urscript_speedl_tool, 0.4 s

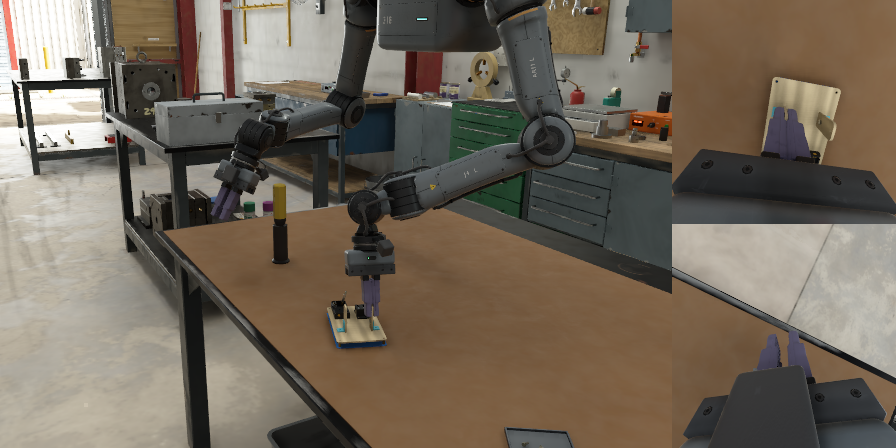R -277 422 1467, -40 87 -28, -87 -27 41, 14. L 75 538 1169, 5 97 -26, -99 1 -14, 3. Base. Camera 594, 0 29 96, 100 -1 0

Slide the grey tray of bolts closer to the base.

speedl(in_tool([0.000, 0.000, 0.000, 0.00, 0.00, 0.00]), a=5) # right
rq_move(217) # right
speedl(in_tool([0.001, 0.000, -0.012, 0.00, 0.00, 0.00]), a=5) # left
rq_move(218) # left
set_base([0.000, 0.000, 0.000])
